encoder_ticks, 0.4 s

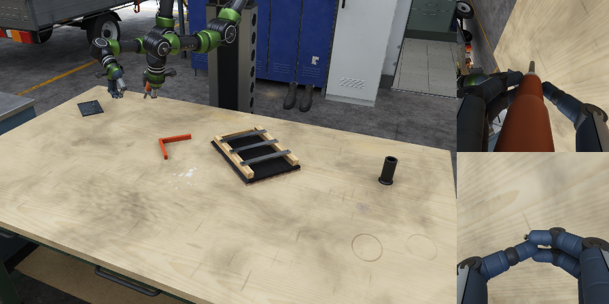R joints 22 7 91 58 -93 91, 544 -261 94, 19 26 -95, -28 -91 -31, 0, tips 0 -4 128, 12 4 130, -12 5 130. L joints -17 39 62 9 -99 -112, 598 -61 193, -45 -60 -66, 48 47 -74, 19, tips 0 17 145, 12 -20 146, -12 -19 147. Torso joints 658. Base. Camera 1759 776 764, -78 -33 -53, -39 92 0
2299,2131,3086,2709,985,3078,0,0,-4,128,12,4,130,-12,5,130,1852,2489,2749,2155,921,771,19,0,17,145,12,-20,146,-12,-19,147,658,0,0,2048

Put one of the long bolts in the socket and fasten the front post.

2234,2101,3105,2745,936,2968,0,0,-2,127,12,3,129,-12,3,128,1871,2490,2686,2222,926,853,5,0,-3,136,12,-1,138,-12,0,139,658,0,0,2048
